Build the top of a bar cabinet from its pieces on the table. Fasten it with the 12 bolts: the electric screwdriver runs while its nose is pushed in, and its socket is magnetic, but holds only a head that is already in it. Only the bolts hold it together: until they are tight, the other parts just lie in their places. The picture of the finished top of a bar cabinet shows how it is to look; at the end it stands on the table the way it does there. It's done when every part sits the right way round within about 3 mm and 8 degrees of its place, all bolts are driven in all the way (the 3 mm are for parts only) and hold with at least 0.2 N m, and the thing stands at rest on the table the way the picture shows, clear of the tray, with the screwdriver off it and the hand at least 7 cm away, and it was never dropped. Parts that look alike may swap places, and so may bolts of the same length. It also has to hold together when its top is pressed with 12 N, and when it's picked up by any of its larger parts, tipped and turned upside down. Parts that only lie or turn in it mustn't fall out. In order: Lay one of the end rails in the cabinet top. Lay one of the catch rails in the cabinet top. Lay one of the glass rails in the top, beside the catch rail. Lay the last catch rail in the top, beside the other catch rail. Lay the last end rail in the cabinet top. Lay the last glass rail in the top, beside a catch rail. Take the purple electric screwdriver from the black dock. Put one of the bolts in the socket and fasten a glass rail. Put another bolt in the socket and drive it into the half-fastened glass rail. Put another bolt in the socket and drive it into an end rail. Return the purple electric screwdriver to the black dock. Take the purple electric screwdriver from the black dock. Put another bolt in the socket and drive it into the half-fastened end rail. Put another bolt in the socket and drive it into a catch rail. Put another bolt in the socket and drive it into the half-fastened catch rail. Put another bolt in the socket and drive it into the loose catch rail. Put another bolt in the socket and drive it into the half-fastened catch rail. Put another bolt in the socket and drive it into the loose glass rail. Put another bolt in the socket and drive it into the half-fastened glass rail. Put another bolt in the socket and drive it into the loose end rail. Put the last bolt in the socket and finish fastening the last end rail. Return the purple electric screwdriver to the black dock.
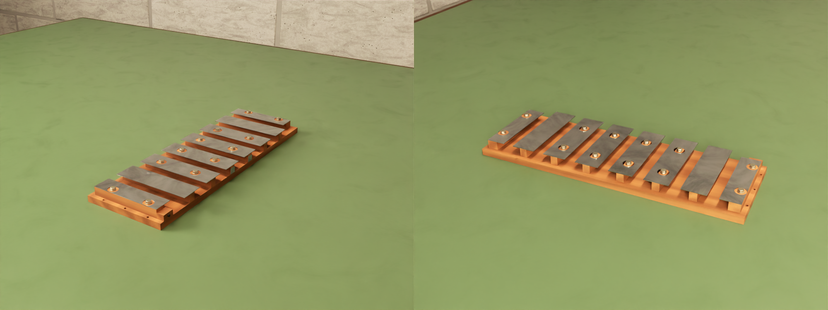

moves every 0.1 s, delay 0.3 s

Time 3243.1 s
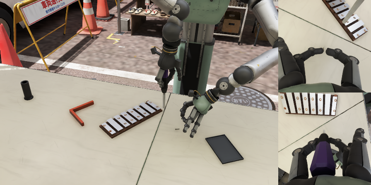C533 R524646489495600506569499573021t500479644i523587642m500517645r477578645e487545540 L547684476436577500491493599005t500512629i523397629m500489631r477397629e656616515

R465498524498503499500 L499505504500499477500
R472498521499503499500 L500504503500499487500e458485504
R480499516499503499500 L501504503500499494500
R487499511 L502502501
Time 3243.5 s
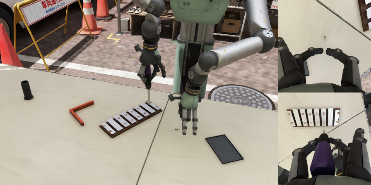C533 R505647500499600502573500568020t500479644i523587642m500517645r477578645e464544555 L547687476492600500484499599006t500512629i523397629m500489631r477398629e616600505

R493498506
R497498502500500500500
hold
hold
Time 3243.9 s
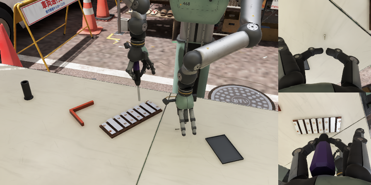C533 R496648506500600500575500566020t500479644i523587642m500517645r477578645e457545562 L548689477500600500483500599006t500512629i523397629m500489631r477398629e611599506

hold
hold
hold
hold
hold
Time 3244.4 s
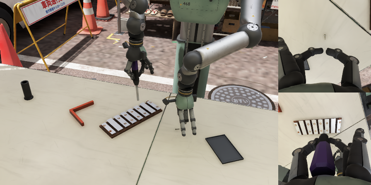C533 R496648506500600500575499566020t500479644i523587642m500517645r477578645e457545562 L547689477500600500483500599006t500512629i523397629m500489631r477398629e611599506

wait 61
L500502501500499501500
L499507500500498502500
L497514500499498502500
L495520500499497503500
L495522500499497503500
L497518500499497503500
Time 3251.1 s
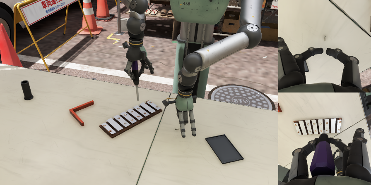C533 R496648506500600500575499566020t500479644i523587642m500517645r477578645e457545562 L547691477499600500481500598006t500512629i523397629m500489631r477398629e611600506

L498512501
L500507501
L501504501500500501500
L502504501
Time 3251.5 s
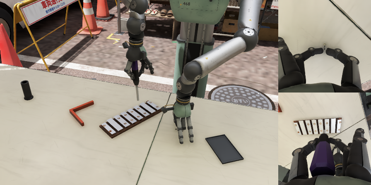C533 R496648506500600500575499566020t500479644i523587642m500517645r477578645e457545562 L544701476495600499477500597006t500512629i523397629m500489631r477398629e610605509

L502503501
L501502501
Lt500499500m500502500
Lt500496500m500505500
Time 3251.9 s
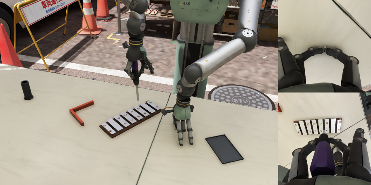C533 R496648506500600500575500566020t500479644i523587642m500517645r477578645e457545562 L544702476494600499477500597006t500512629i523397629m500489631r477398629e610606509

hold
L501501501t500496500m500505500
L501500501t500496501
Lt500501501m500500501
